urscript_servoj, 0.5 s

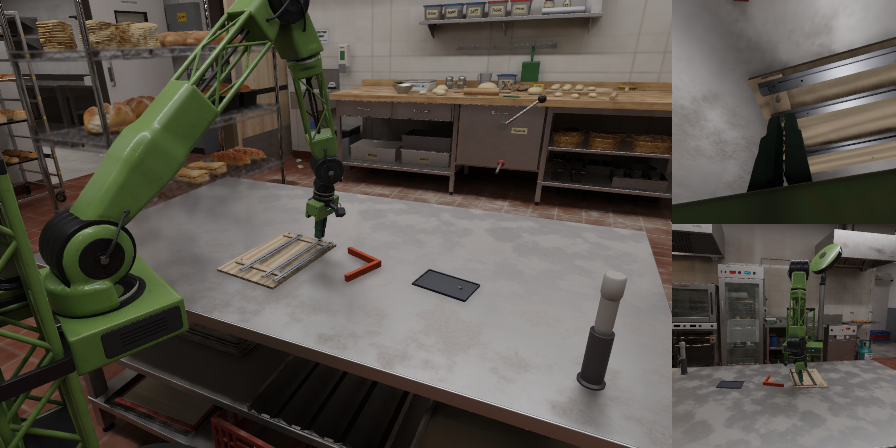R joints -6 44 123 33 17 -132, 708 102 27, -4 15 -99, -96 -28 0, 5. Torso joints 622. Base. Camera -80 -921 601, 60 71 -38, 76 -65 -3
servoj([-0.0982, 0.7728, 2.1454, 0.5730, 0.2961, -2.3081])
rq_move(243)
set_torso([0.622])
set_base([0.000, 0.000, 0.0000])

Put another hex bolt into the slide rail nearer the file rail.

servoj([-0.0991, 0.7837, 2.1429, 0.5888, 0.2885, -2.3232])
rq_move(255)
set_base([0.000, 0.000, -0.0001])
